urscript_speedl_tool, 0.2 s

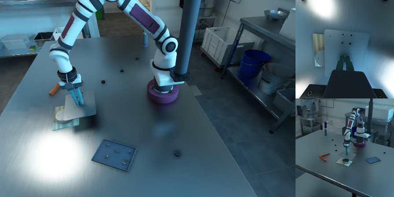R -315 520 534, 1 100 1, 95 -1 30, 8. Camera 588, 0 68 73, 100 0 0

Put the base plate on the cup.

speedl(in_tool([-0.006, -0.153, 0.006, 0.00, 0.00, 0.00]), a=5)
rq_move(255)
